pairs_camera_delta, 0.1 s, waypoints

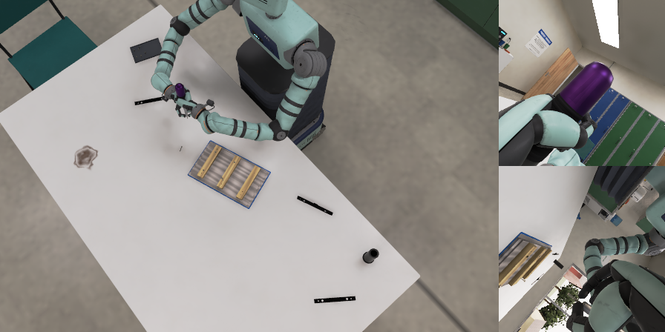R -266 -208 1953, 13 97 -22, 99 -14 0, 2, tips 15 29 90, 15 50 91, 5 36 61. L -276 -323 1823, -21 -94 28, 97 -15 20, 0, tips 31 -53 87, 16 -28 62, 5 -27 61. Base. Camera 1909, -5 -34 -94

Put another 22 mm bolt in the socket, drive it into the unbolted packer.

R: position x=+0 y=+0 z=+0 rotation rx=+0.1 ry=+0.0 rz=+0.0 grip=-1 thumb thumb_x=+0 thumb_y=+1 thumb_z=+0 index index_x=+0 index_y=+0 index_z=+0 middle middle_x=+0 middle_y=+0 middle_z=+1 | L: position x=+0 y=-5 z=-14 rotation rx=-0.4 ry=+0.0 rz=+0.0 thumb thumb_x=-2 thumb_y=-10 thumb_z=-6 index index_x=+1 index_y=-11 index_z=-19 middle middle_x=+1 middle_y=-10 middle_z=-15 | base forward=+0 left=+0 turn_left=+0.0
